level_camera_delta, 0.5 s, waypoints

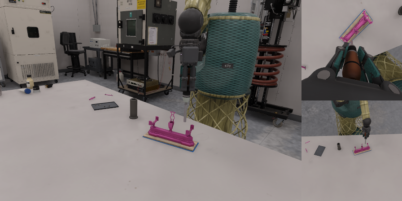R 148 184 748, 4 100 1, 0 -1 100, 28. Camera 429, 1 32 95, 100 -3 0

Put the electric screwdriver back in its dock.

R366473645502546502473
